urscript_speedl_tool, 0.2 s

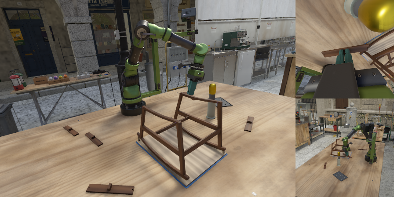R 211 275 786, -26 96 -8, 11 -5 -99, 7. Camera 416, -3 35 94, 100 9 0

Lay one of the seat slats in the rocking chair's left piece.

speedl(in_tool([-0.140, 0.132, -0.127, -0.20, -0.04, -0.22]), a=5)
rq_move(255)
